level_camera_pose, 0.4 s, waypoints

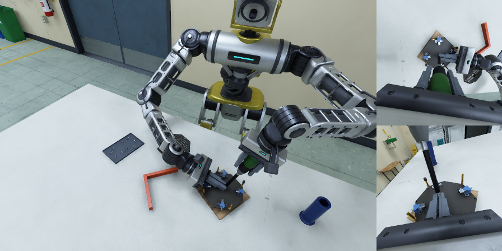R 145 622 364, 86 37 -35, -38 -1 -93, 3. L 188 488 347, -25 96 8, -84 -26 47, 36. Base. Camera 658, 3 68 73, 100 -4 0
R536655341586537465462499407003 L547622337475596508416474547036 B500500500

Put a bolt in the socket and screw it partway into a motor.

R536656341586538465462499407005 L546624337475596508416474547026
